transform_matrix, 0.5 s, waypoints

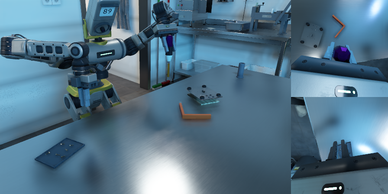R 432 -314 129, 10 -5 -99, 95 31 8, 12. L 459 149 283, 48 -12 -87, -25 -97 -1, 32. Base. Camera 1217 -691 521, -68 61 -40, 67 75 0
right matrix: -0.304 0.947 0.105 0.432 0.949 0.311 -0.054 -0.314 -0.083 0.083 -0.993 0.129; gripper: 0.012
left matrix: 0.839 -0.255 0.481 0.459 -0.225 -0.967 -0.120 0.149 0.496 -0.008 -0.868 0.283; gripper: 0.032
base: 0.000 0.000 0.000

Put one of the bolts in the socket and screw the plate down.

right matrix: 0.460 0.886 0.061 0.457 0.888 -0.459 -0.034 -0.367 -0.002 0.070 -0.998 0.094
left matrix: 0.841 -0.244 0.482 0.459 -0.216 -0.970 -0.115 0.148 0.496 -0.007 -0.869 0.284; gripper: 0.022
base: 0.000 0.000 0.001
